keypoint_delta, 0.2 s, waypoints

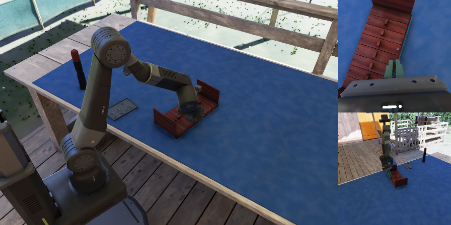R 101 913 938, 18 89 42, 92 -1 -38, 6. Base. Camera 958, -1 68 73, 100 2 0

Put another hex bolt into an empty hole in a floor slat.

R500506501506500498495501502 B500500500
